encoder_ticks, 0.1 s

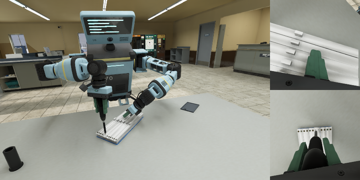R joints 123 24 -88 87 -92 94 98, 567 -109 177, 7 -4 -100, -58 -81 -1, 34. L joints 111 31 -105 93 -50 58 -87, 423 28 45, -45 -57 -69, -78 63 -2, 0. Torso joints 372. Base. Camera 1173 -84 474, -92 23 -32, 25 97 -4
3448,2320,1048,3036,1001,3115,3168,34,3310,2398,859,3110,1482,2712,1063,0,372,0,0,2048

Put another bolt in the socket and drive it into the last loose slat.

3446,2319,1046,3029,998,3113,3163,0,3310,2398,859,3111,1481,2711,1063,0,372,0,0,2048
